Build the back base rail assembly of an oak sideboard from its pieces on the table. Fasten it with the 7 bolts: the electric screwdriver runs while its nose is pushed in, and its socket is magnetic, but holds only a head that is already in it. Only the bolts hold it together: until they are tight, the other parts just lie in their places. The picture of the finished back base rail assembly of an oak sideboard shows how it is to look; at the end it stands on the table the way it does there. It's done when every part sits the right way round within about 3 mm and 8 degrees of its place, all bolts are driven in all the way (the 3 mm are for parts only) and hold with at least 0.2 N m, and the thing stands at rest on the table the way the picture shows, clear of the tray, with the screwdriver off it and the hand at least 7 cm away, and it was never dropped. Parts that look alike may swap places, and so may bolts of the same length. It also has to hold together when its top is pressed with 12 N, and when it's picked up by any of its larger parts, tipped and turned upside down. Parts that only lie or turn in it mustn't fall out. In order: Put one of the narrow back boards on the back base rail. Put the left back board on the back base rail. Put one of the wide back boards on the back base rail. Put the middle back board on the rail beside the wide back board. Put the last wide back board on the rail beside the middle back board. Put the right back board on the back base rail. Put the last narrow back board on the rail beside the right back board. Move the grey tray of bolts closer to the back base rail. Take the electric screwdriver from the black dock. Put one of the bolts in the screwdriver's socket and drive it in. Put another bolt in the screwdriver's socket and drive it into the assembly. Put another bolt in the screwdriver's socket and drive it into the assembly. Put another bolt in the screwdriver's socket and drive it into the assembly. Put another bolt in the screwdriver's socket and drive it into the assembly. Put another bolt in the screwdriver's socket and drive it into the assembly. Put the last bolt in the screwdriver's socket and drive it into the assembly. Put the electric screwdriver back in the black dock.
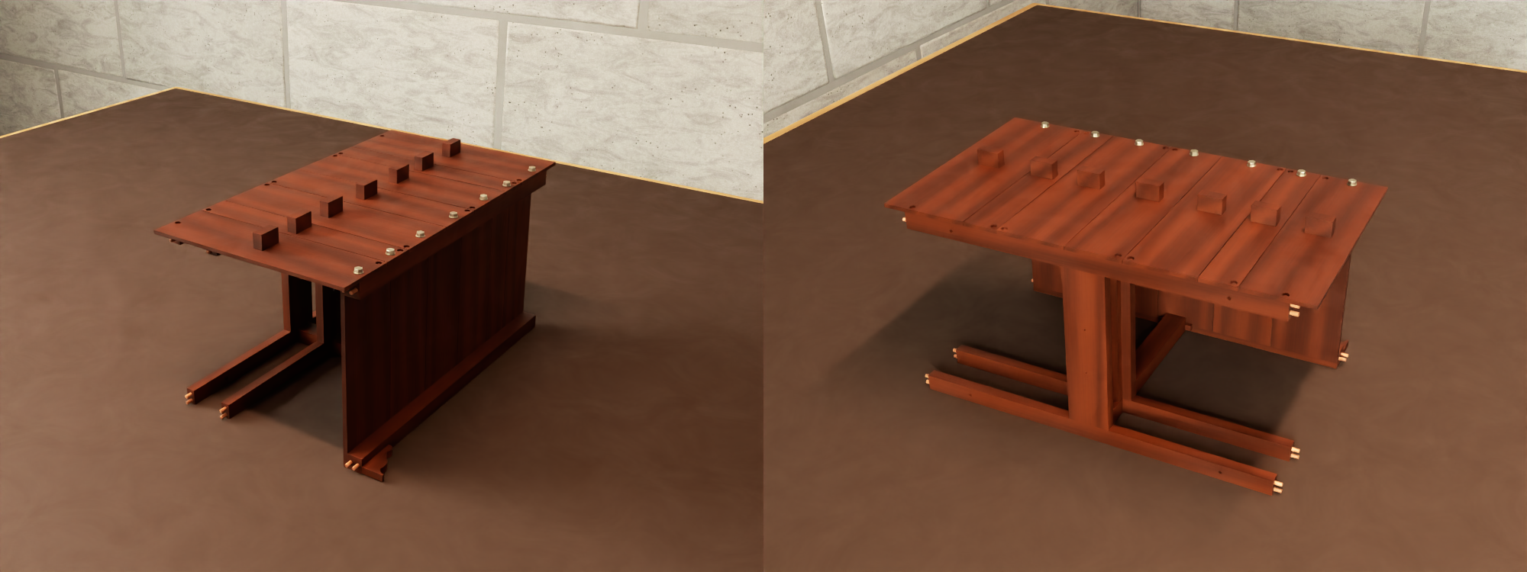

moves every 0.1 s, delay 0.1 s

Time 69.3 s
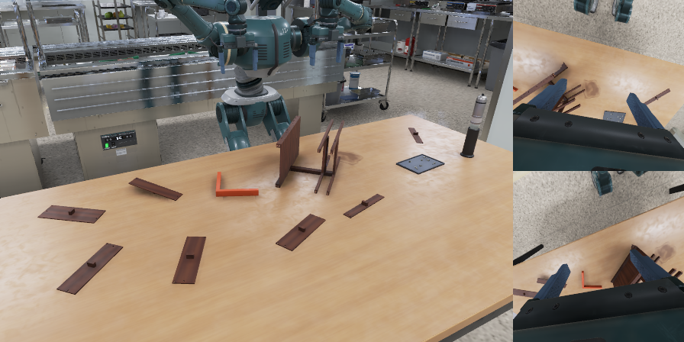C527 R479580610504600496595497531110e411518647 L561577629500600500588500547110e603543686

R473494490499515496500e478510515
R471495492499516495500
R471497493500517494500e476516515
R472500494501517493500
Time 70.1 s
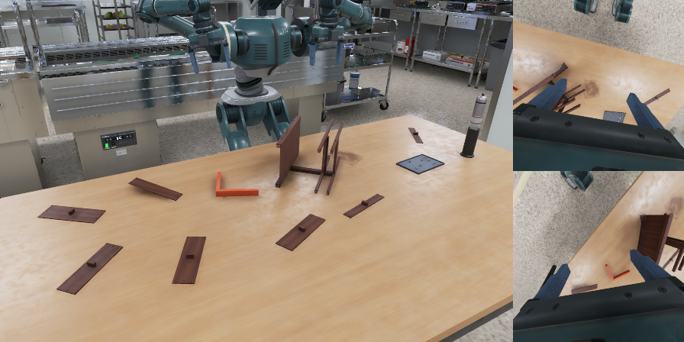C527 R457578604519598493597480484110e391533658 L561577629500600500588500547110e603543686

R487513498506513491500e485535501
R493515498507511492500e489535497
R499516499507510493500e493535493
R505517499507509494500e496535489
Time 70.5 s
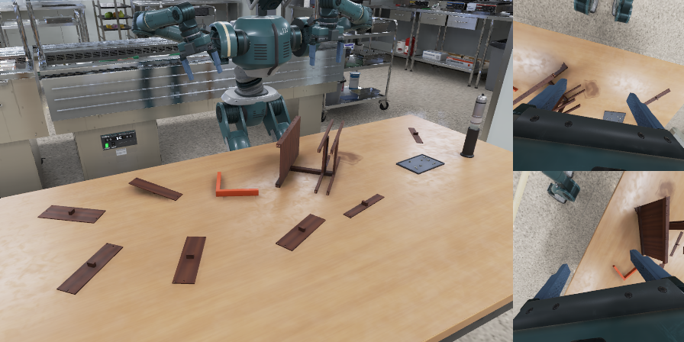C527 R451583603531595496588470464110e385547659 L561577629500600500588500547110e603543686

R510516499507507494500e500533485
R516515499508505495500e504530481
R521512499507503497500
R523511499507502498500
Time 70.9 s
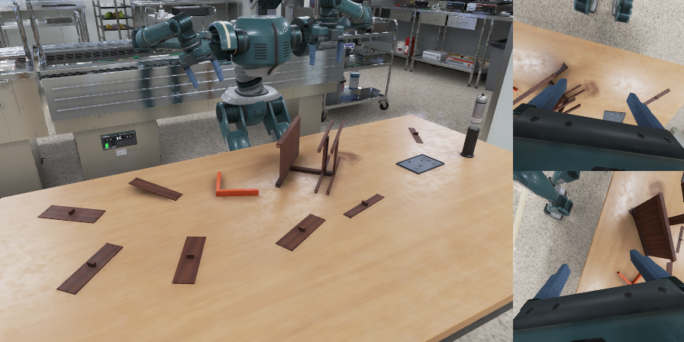C527 R455590602539592503581467451110e384561653 L561577629500600500588500547110e603543686

R525508499506501499500
R526505499504500501500e517516473
R528502500503499503500e519508474 Le499501500
R528500501502499504500
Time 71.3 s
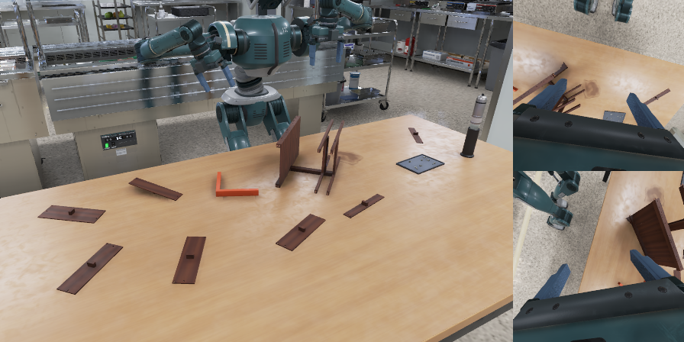C527 R465594602540591510580471447110e390570643 L561577629500600500588500547110e603542686

R528496500501499506500e522497473
R527493500499499507500e522489475
R521496501498499507500e519489481 Le500502500
R519495500497499508500e519488482
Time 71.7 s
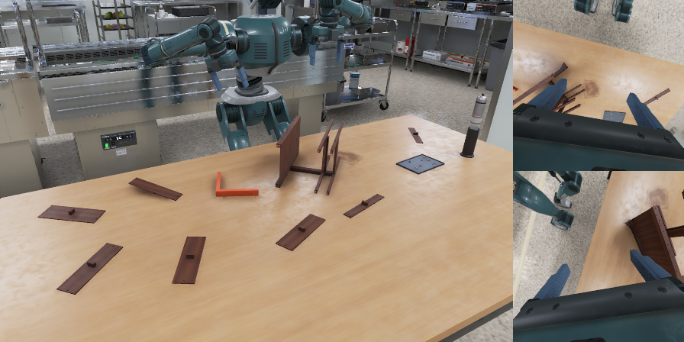C527 R476593602533594512582478448110e399569633 L561577629500600500588500547110e604542686

R517493499497500508500e519486484 Le499502500
R515492499496501508500e518484487
R512492499495501508500e516485490
R510491499495501507500
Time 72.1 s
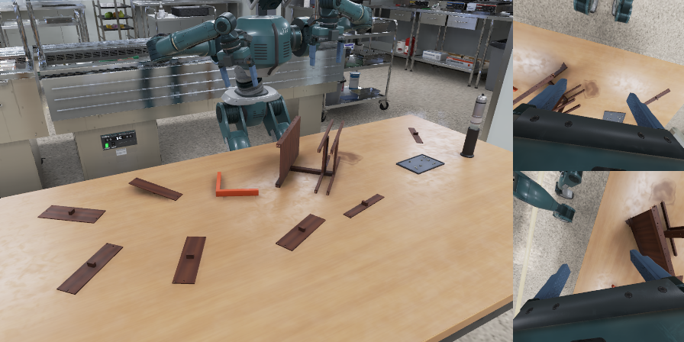C527 R484591602521597507585485449110e407563626 L561577629500600500588500547110e603544686

R508492499496502506500e512484494
R506493499496502506500
R505493498495501506500e509484496
R504495498496501505500
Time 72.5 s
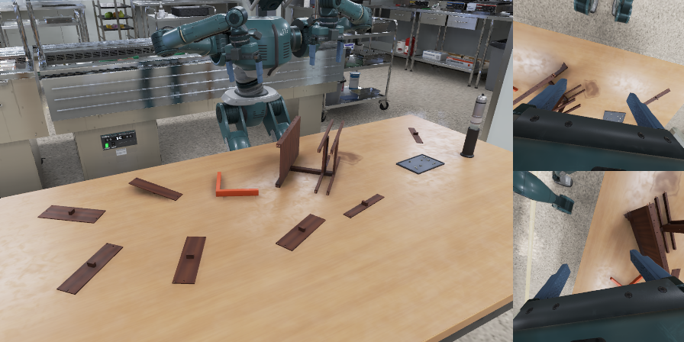C527 R487587601512599500585490448110e413557623 L561577629500600500588500547110e603543686

R503495499497501503500
R501498499498501503500e504493500
R500498499498501502500
R501498500
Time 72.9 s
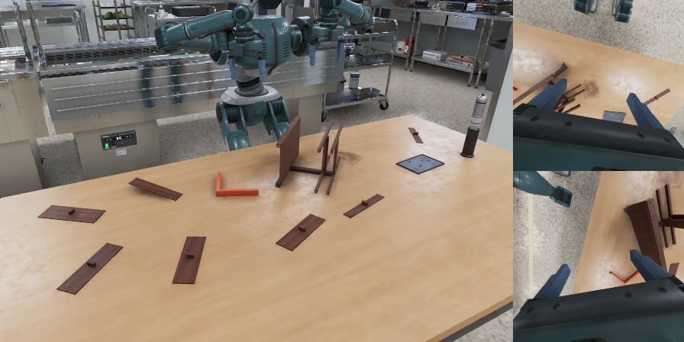C527 R488585601506600495584493447110e416553622 L561577629500600500588500547110e603543686

hold
R500500500
hold
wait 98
R500502500 L500502500
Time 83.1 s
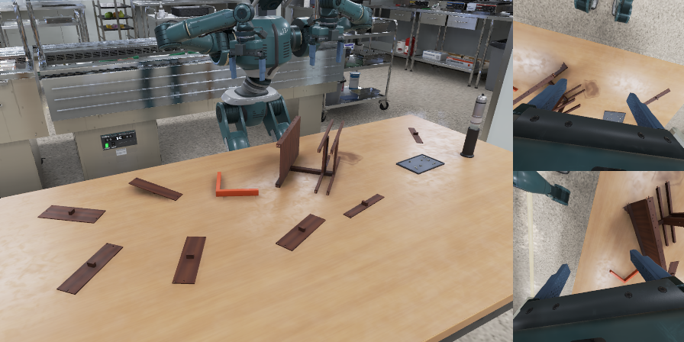C527 R488585601505600494584493446110e416552622 L561577629500600500588500547110e603543686

R500508500e500508500 L500508500e500508500
R500517500e500517500 L500517500e500517500
R500524500e500525500 L500524500e500525500
R500527500e500528500 L500527500e500528500
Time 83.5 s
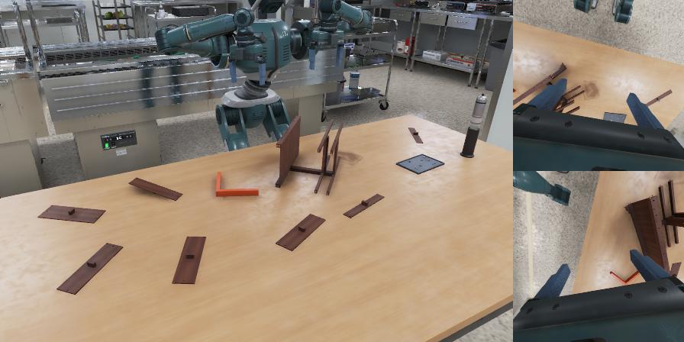C527 R488590601505600494584493446110e416555622 L561582629500600500588500547110e603547686

R500528500e500529501 L500528500e499529500
R500527500e500527501 L500527500e499527501
R500521500e500522501 L500521500e498522501
R500513500 L500513500
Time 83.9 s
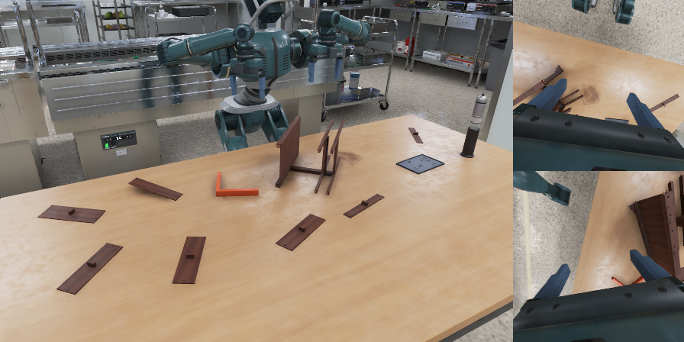C527 R488602601505600494584493446110e416567622 L561593629500600500588500547110e604558686

hold
hold
hold
hold
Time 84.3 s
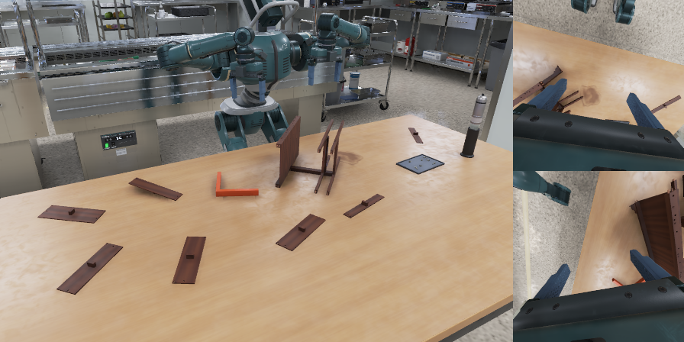C527 R489603601505600494584493446110e416570622 L561595629500600500588500547110e604561686

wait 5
B501499497
B505497489
B511493479
B517490468
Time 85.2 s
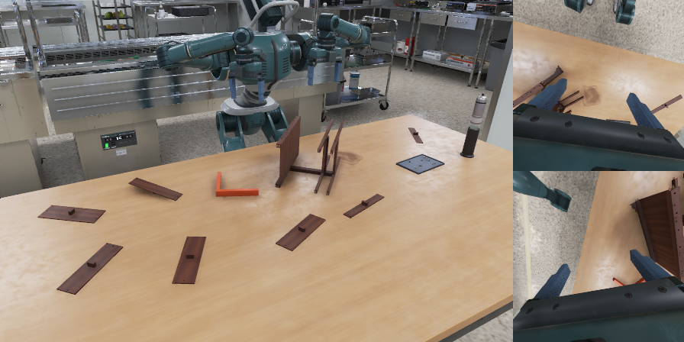C527 R487603600505600494583493445110e415570622 L560595627500600500589500546110e603561684

B522486457
B526483448
B530480440
B534478433
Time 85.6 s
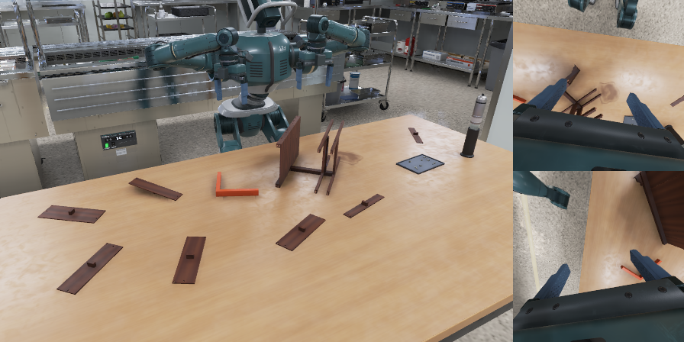C527 R471603592504600494576493436110e402570622 L546595611500600500594500535110e596561661

B536476427
B539474422
B540473420
B540472418
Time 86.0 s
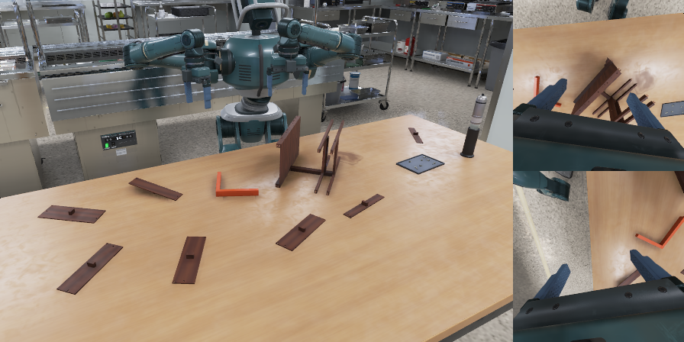C527 R441604583503600493561493421110e380570627 L519595585500600500599500515110e578561625

B540472418
B539473419
B538474422
B535476429
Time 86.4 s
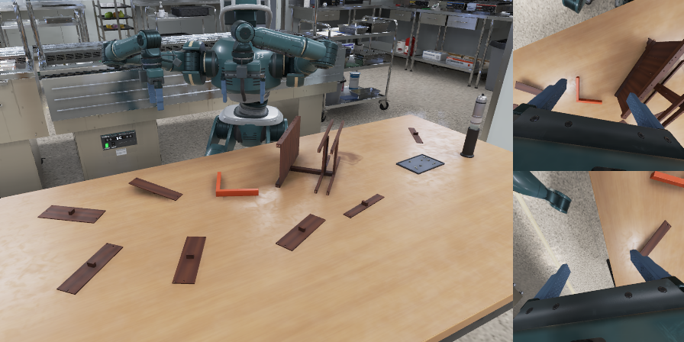C527 R405604580501600493541493409110e356570638 L481595564500600500600500491110e548561588

B533478434
B530481440
B525484450
B521487459
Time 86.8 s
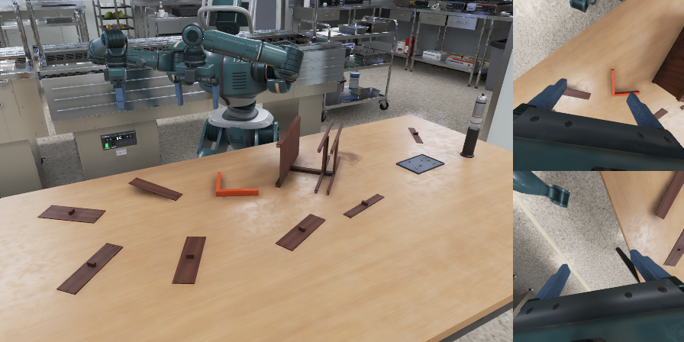C527 R376604584500600493522493403110e340570651 L447596553500600500596500472110e518561564

B516490468
B510494479
B505497490
hold
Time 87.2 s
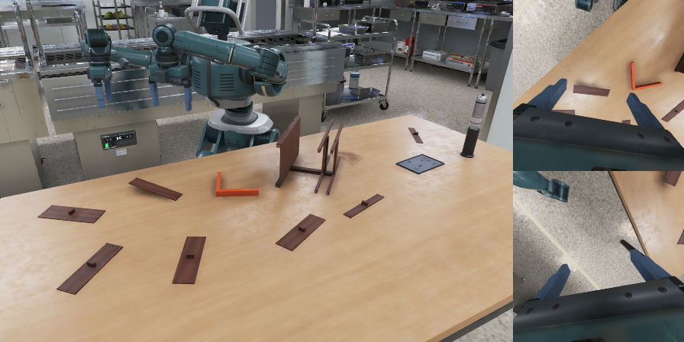C527 R362604589499600493512493401110e332570658 L430596551500600500593500462110e501561555

hold
hold
hold
hold
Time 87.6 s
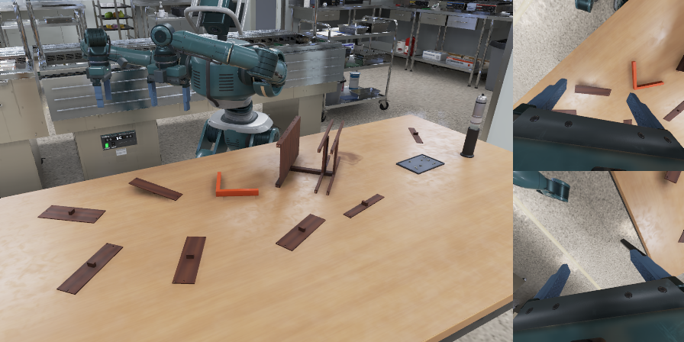C527 R362604589499600493512493401110e332570659 L429595551500600500592500462110e501561554

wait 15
L500500500500500500460
L503496498500498500460e503493502
L507490495500494500460e508486504
L516491487500486500460e517482505
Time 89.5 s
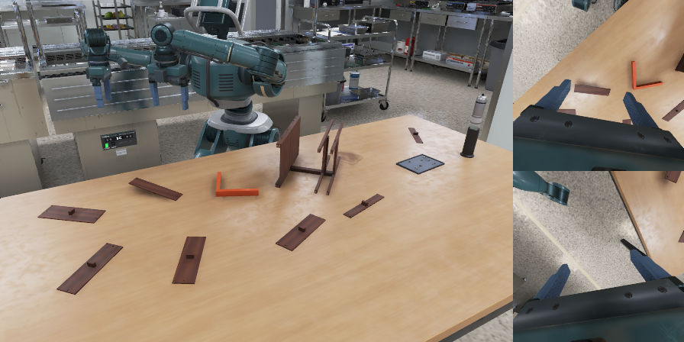C527 R362604589499600493512493401110e332570658 L430594551500600500593500464092e501560554

L526497479500477500460e527485503
L534503474500470500460
L538506472500467500460
L538509470500467500465
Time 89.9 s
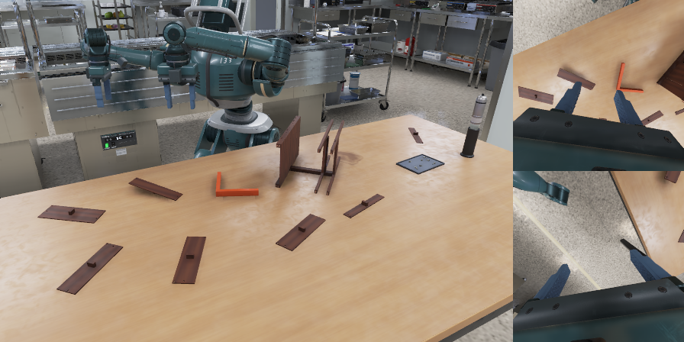C527 R362604589499600493512493401110e332570658 L442594542500600500600500499056e511555556

L538511470500467500500
L539512470500466500500
L539512471500466500500e529505503
L538511471500466500500
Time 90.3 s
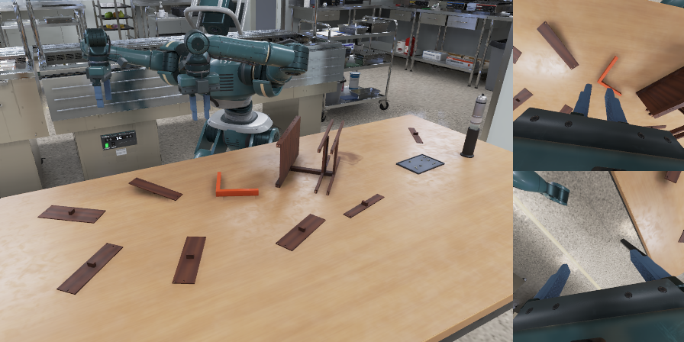C527 R362604589499600493512493401110e332570659 L458598530500600500589500546026e525558555

L538510470500466500500
L539511470500466500500
L540512470500466500500
L540512470500466499500
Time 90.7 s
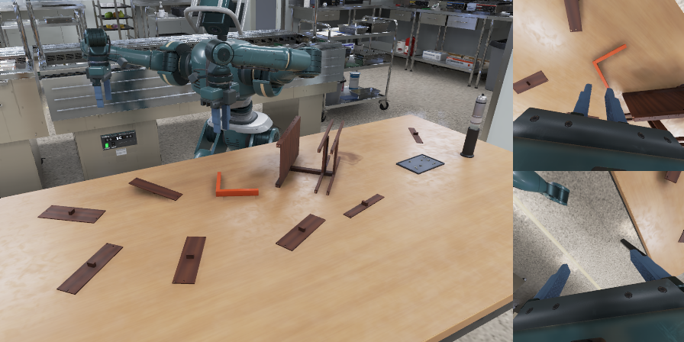C527 R362604589499600493512493401110e332570659 L474603518499600500556500583026e535561557

L539512470500466499500
L539513471499466499500
L539513472499466500500e511504503
L539512474499466500500
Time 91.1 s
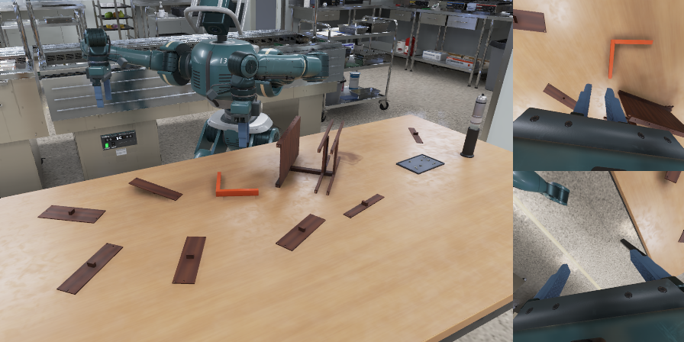C527 R362604589499600493512493401110e332570659 L490608505500600500509500600026e541565558

L539512476500466500500
L540513480500466500500
L541514483500466500500
L542515487499466500500
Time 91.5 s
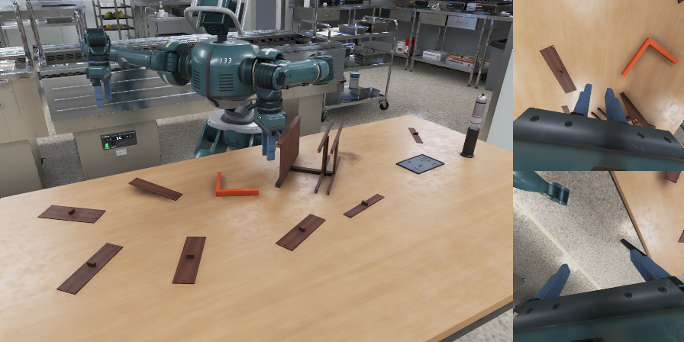C527 R362604589499600493512493401110e332570659 L507614496500600500460500592026e545567559

L542516489499466500500
L542516493500467500500
L542516497500467499500
L543517501500466499500
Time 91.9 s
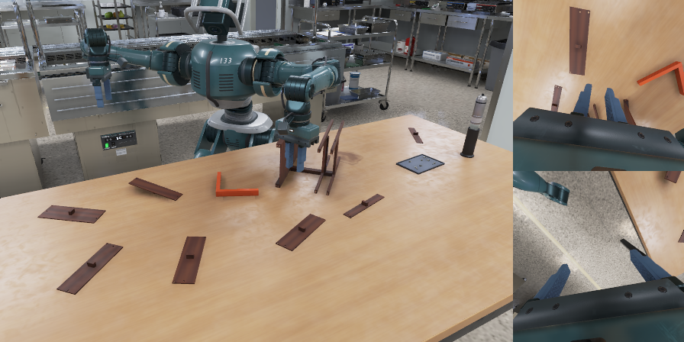C527 R362604589499600493512493401110e332570658 L524620492499600500421500561026e551571561

L544517504500466500500
L545518507500466500500
L545519510500466500500
L544519512500467500500
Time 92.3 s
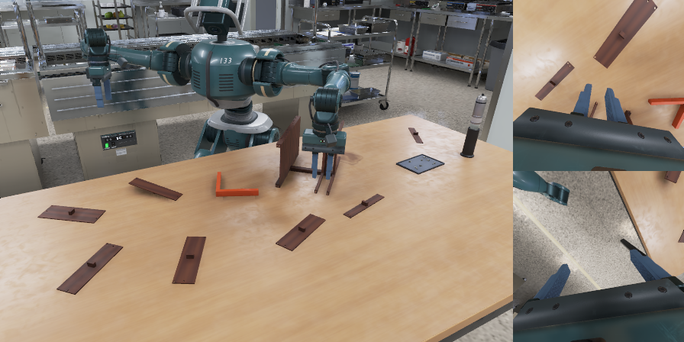C527 R362604589499600493512493401110e332570658 L543628494500600500401500515026e560575566

L545519512500466500500
L545520511500466500500
L545522511500466499500
L542525511500468499500
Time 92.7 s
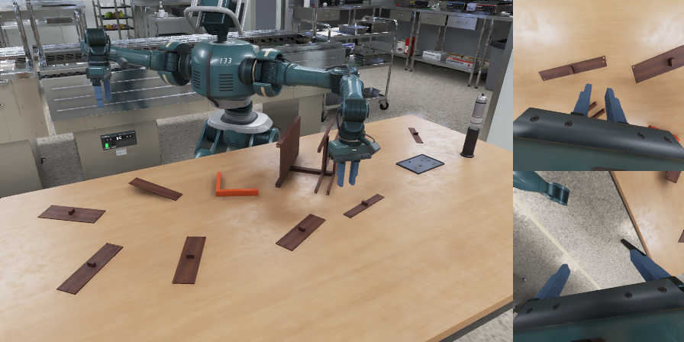C527 R362604589499600493512493401110e332570658 L562636499500600500406500466026e568579573

L538527510500471500500
L527525507500478500500
L514520504500488500500
L504512501500495500500
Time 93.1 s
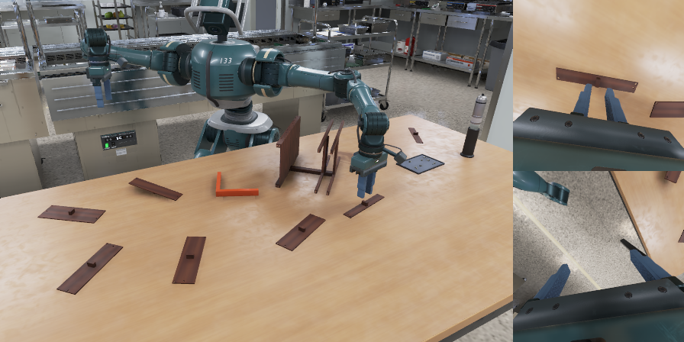C527 R362604589499600493512493401110e332570658 L576647502500600500425500434026e572583577

hold
hold
hold
hold
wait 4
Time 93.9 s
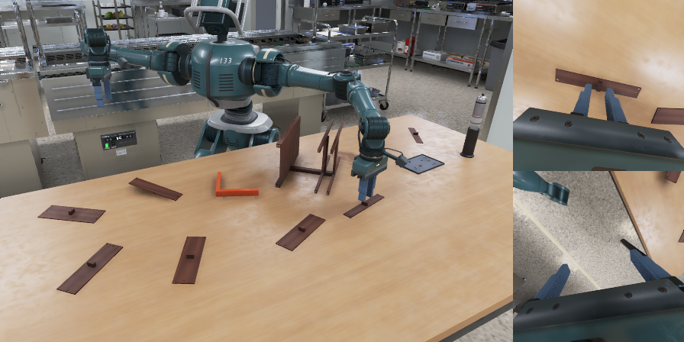C527 R362604589499600493512493401110e332570658 L577649502500600500426500432026e572584577

hold
L500502500
L500507499
L500511498
L500512499501501500500
L501510500
